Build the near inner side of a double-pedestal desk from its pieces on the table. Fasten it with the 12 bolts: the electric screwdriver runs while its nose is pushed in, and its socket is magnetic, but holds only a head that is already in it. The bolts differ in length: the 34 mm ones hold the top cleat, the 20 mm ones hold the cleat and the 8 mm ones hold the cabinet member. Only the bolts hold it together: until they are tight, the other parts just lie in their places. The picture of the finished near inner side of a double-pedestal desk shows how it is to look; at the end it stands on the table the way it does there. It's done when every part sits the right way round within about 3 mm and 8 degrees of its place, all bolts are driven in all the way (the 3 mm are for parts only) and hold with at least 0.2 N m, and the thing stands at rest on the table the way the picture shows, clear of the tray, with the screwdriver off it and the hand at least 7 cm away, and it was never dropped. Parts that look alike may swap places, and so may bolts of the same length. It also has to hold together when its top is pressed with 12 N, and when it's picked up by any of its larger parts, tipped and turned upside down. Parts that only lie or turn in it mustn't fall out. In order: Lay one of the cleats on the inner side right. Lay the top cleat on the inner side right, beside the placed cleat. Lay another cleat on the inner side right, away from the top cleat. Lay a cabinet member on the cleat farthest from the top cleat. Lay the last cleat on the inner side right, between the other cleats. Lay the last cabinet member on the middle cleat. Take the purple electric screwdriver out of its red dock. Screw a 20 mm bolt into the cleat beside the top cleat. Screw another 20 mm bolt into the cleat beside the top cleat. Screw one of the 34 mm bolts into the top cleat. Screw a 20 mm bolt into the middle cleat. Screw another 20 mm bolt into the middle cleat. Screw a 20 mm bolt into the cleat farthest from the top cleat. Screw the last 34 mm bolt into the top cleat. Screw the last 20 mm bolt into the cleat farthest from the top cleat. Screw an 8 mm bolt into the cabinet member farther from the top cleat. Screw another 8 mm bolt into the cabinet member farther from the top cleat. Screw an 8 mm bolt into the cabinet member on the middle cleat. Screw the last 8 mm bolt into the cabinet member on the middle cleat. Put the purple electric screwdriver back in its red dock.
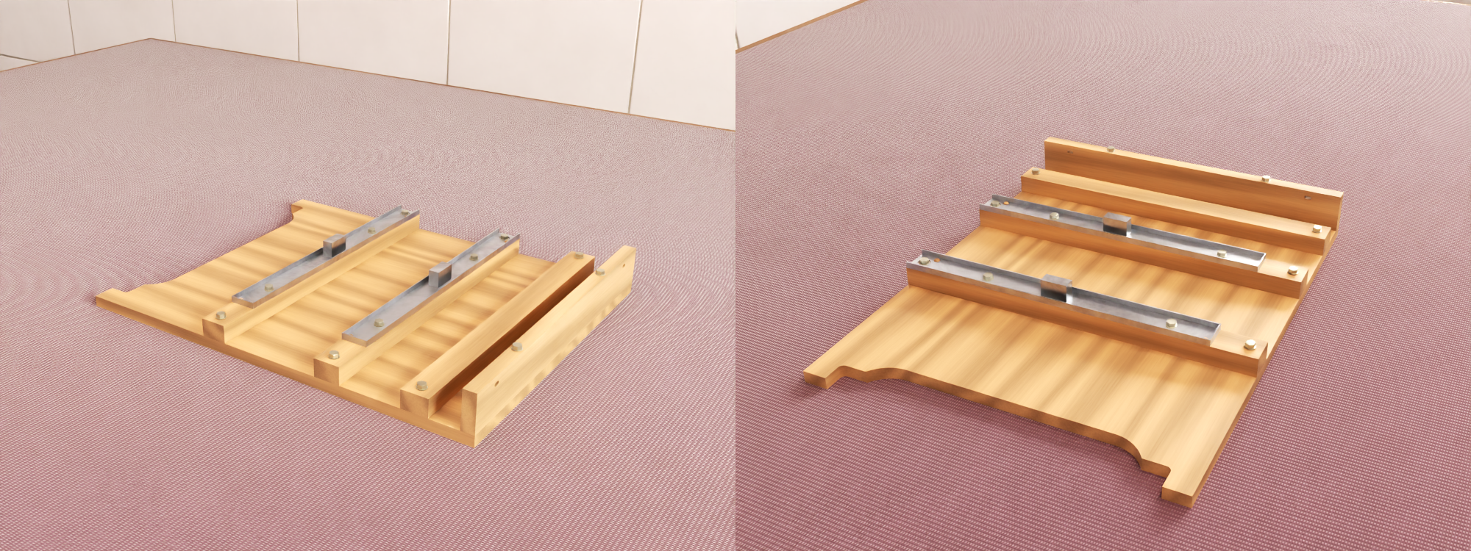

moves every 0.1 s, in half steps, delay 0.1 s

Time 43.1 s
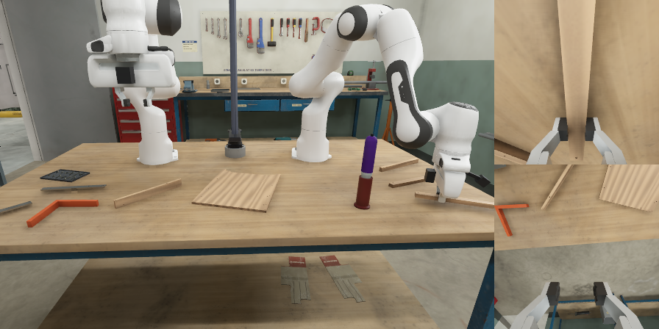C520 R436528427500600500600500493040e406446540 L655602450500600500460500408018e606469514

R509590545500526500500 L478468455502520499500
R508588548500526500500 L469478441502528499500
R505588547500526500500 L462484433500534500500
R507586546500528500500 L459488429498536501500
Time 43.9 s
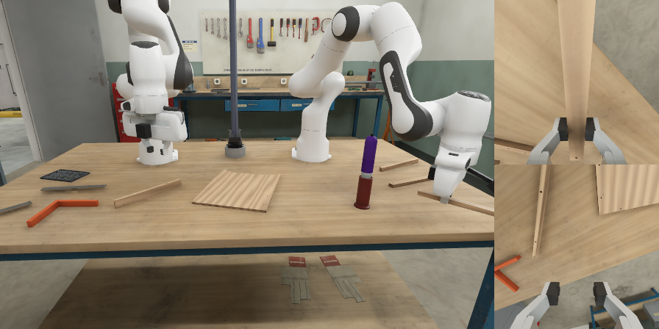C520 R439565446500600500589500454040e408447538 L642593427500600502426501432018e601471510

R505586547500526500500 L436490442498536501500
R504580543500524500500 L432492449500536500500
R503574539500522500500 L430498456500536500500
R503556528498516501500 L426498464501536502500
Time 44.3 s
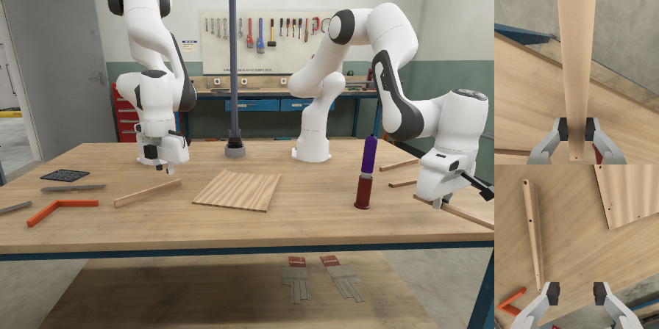C520 R440584457500600500577500436040e411450529 L628591413500600502409501458018e597475506

R503538520500510500500 L420498470501536502500
R501518510500506500500 L418494475498536501500
L417494480498536501500
L418494482500536500500
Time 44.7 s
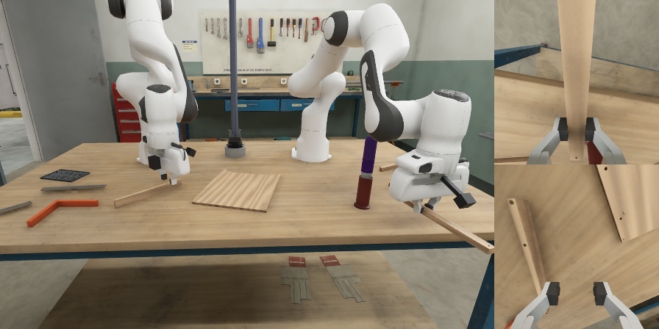C520 R441591461500600500572500431040e413452527 L611591407500600501401500483018e593476505

L418496482500536500500
L413498481500538500500
L413500481500536500500
L415500485501536502500
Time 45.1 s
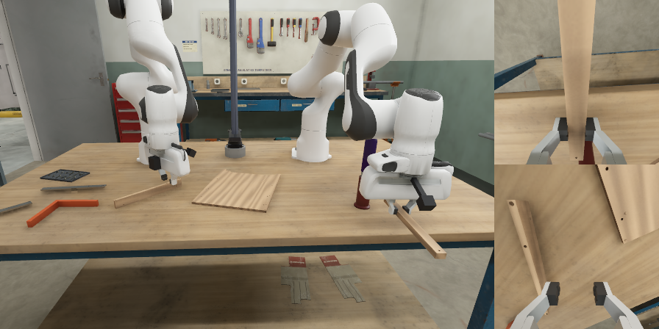C520 R441591461500600500572500431040e413452527 L593590403501600502401500511018e588477503

L415498491499536503500
L415500499498536501500
L413502504500536500500
L417502509500538500500
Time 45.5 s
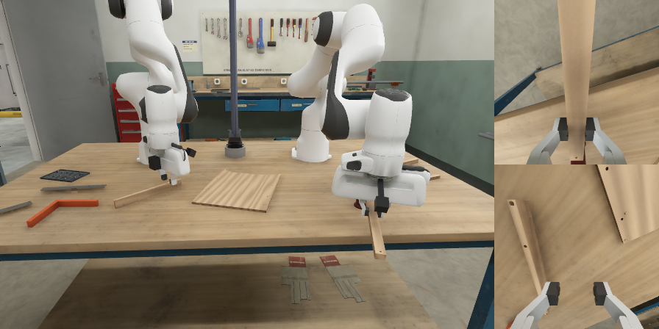C520 R441591461500600500572500431040e413452527 L577590402500600501406500534018e585477503

L416502514500538500500
L417500518500536500500
L418500520501536502500
L420500521501536502500
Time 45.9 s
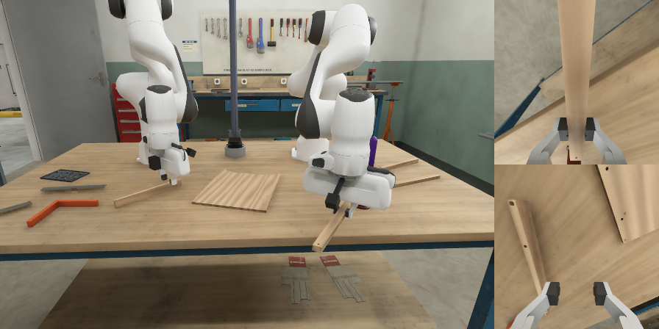C520 R441591461500600500572500431040e413452527 L558590405501600501421500561018e579477503

L419500523500536500500
L418500526500536500500
L422500527500536500500
L426502530501536502500
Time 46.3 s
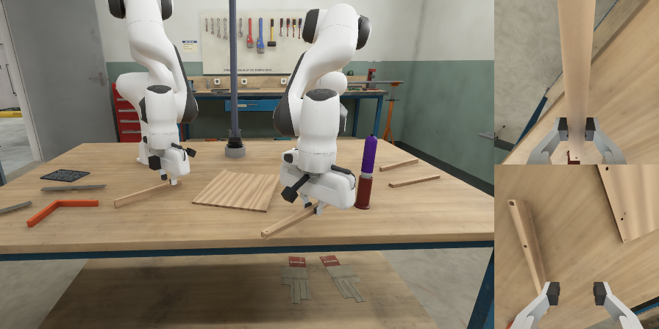C520 R441591461500600500572500431040e413452527 L541590410501600501440499580018e575476504

L425504534501538502500
L430506543500538500500
L433508552498536501500
L440506559498536501500
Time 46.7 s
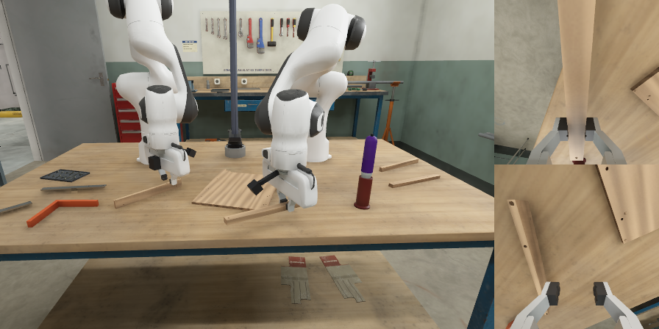C520 R441591461500600500572500431040e413452527 L527591416501600501461499592018e572475504

L446508565501536502500
L448510571501536502500
L449512574500536500500
L454512575502536499500
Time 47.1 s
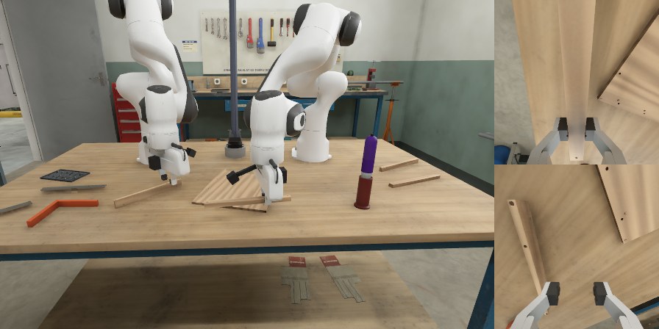C520 R441591461500600500572500431040e413452527 L514593432500600500490500599018e568471508

L458508574502536499500
L464512569501534502500
L468518562501530502500
L479526543500522500500
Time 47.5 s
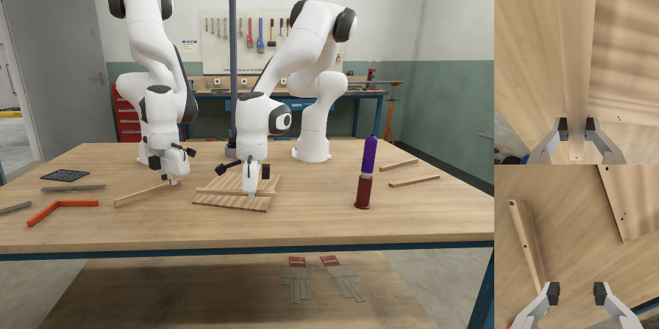C520 R441591461500600500572500431040e413452527 L506596447500600500516500599018e566469511

L488530525500514500500
L496528512
L499518504
L498510501
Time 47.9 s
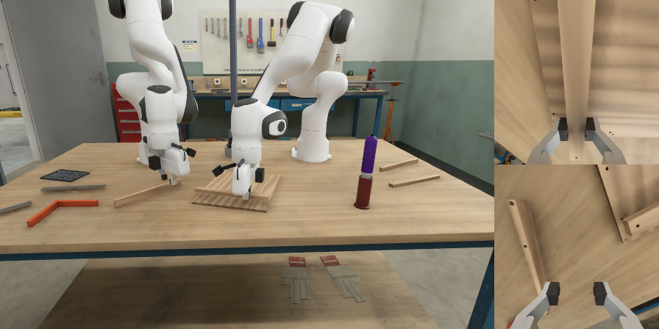C520 R441591461500600500572500431040e413452527 L503601451500600500524500597018e565470510

L500504500500502500500
hold
hold
hold
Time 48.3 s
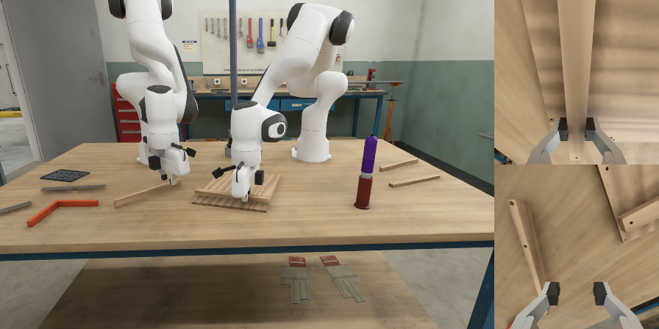C520 R441591461500600500572500431040e413452527 L503602452500600500525500597018e564471509

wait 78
R500500500500500500485
R498502505
R496504512 L502502499
R490508527 L501506497
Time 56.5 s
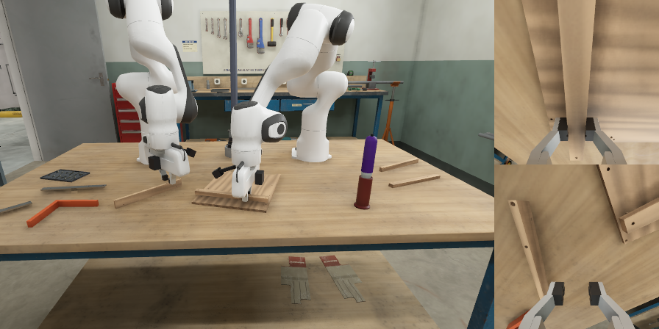C520 R440592462500600500572500431025e413452527 L503602452500600500525500597018e564471509

R483512537 L502510499
R477518550 L500510500
R475522557 L500510500
R478524554 L500508500
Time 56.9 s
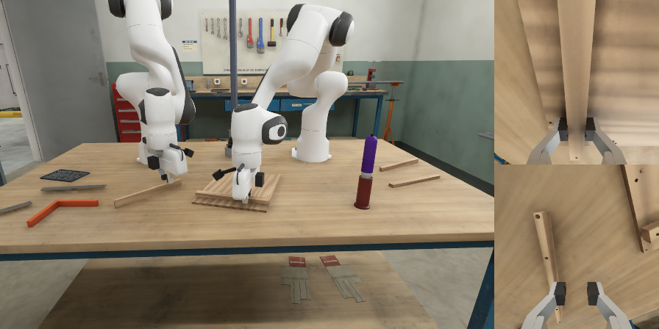C520 R436595470500600500572500431025e412451528 L503604451500600500525500597018e564472508

R481526544 L500506500500500500515
R487528530 L500504500500500500508
R491530518
R496526508
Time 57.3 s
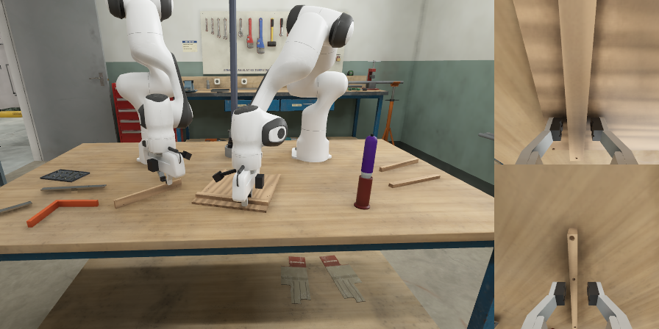C520 R433600478500600500572500431025e412452527 L504605451500600500525500597028e564473508

R499522503
R500516500
R500510500500500500475
R500504500 L500496500
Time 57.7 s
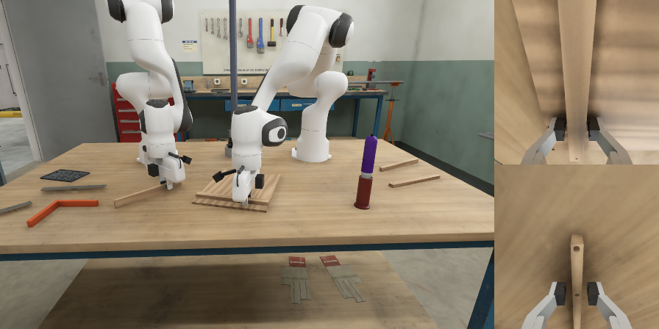C520 R433604479500600500572500431025e414455522 L504605451500600500525500597026e564473508

L500490500500500500505
L500480500
L500470500
L500464500500500500497
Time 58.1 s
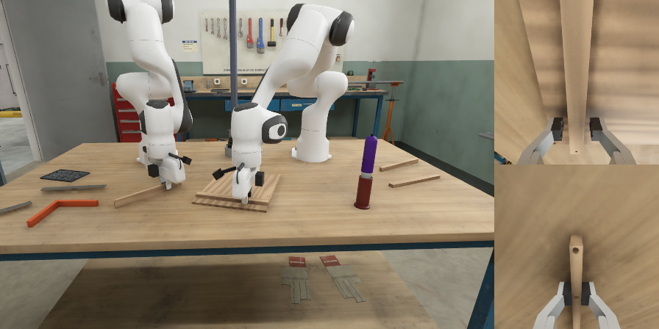C520 R433605479500600500572500431009e415455522 L504601451500600500525500597031e565471509

L500460500
L500468500
L499476498
L500488500
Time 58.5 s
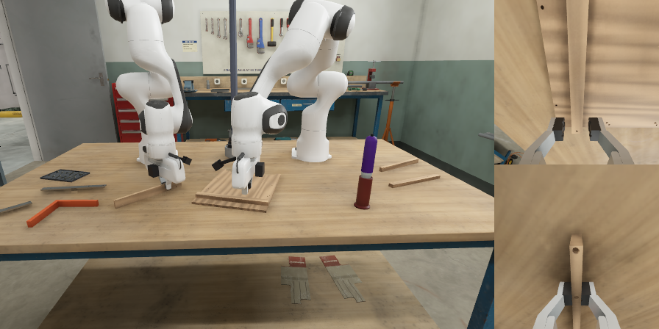C520 R433605479500600500572500431009e414455522 L504595451500600500525500597028e566467513

hold
hold
hold
hold
Re516500505
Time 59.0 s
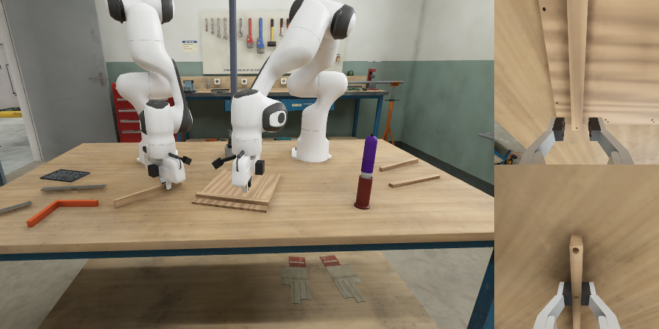C520 R433605479500600500572500431009e414455522 L504594451500600500525500597028e566467513

hold
hold
hold
hold
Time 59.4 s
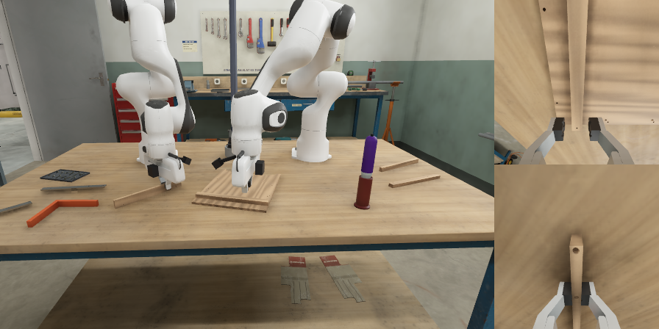C520 R433605479500600500572500431009e416455523 L503594451500600500525500597028e566467513

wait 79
L501500502500500500497
R499496498 L498498505496500499507
R499488498 L495492510491498499500
R500478500 L491488518483496499500
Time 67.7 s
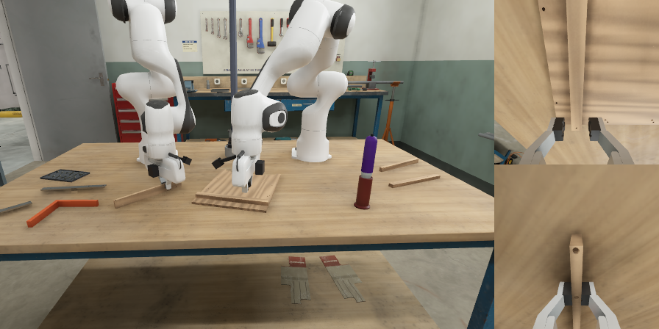C520 R433604479500600500572500431009e416454524 L503594452501600498525502597028e565465514

R501466502500498500500 L488482521475496500500
R502454499503496501500 L486478528468496500500
R501448497506492500500 L484474529466494499500
R505446496511486501500 L483476531464494500500
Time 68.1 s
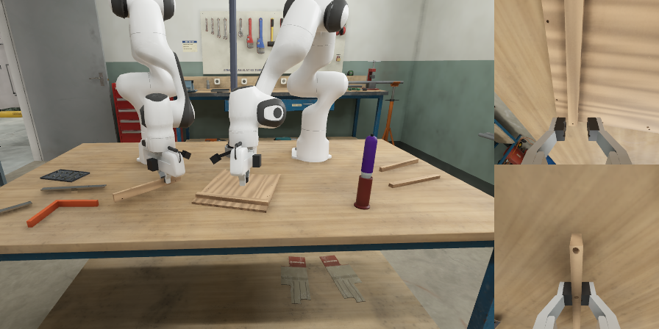C520 R433596479500600501574501432009e412449533 L501590457501598479521521596025e559460524

R505444496515478501500 L482476534464494500500
R507444496519474500500 L484476535466494501500
R508444493522472497500 L484474533465494502500
R509444495524470496500 L484474533465494502500
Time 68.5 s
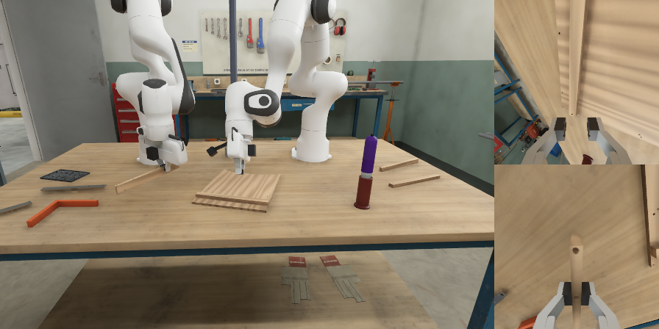C520 R434585478499599512584508446009e408445542 L497584463502589454516545588025e553455534

R509444495522470497500 L481472532465496502500
R511448494521470495500 L481472530465496502500
R511452494523472494500 L481474530465494502500
R511456494525472492500 L479474531465494502500
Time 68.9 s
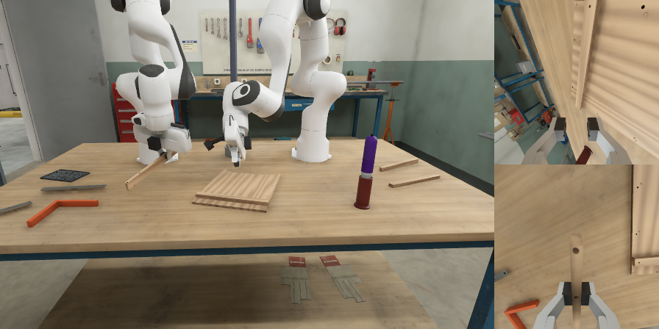C520 R436574477498596527594511467009e407444546 L494579470502573432512567573025e552452542

R511462496524472490500 L479472532465496502500
R511470496522472490500 L480470534465496503500
R511476496522474490500 L482470534463496504500
R511478496523474488500 L484472533463496504500
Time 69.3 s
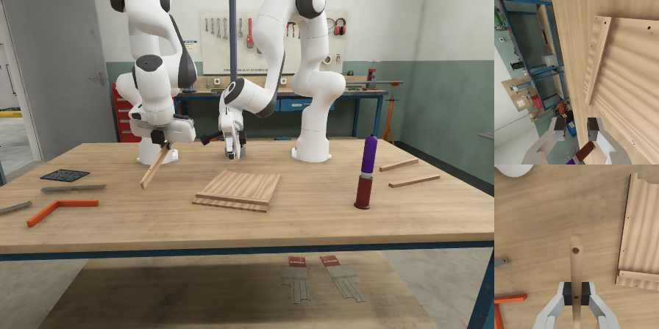C520 R438567476497592540599509486009e408445544 L490573476503556417509582556025e551451547

R510478499523474486500 L484474535463496502500
R510478499522474484500 L483474536463496504500
R512478498524476483500 L483474537463496504500
R512478498524478483500 L484472535463498504500
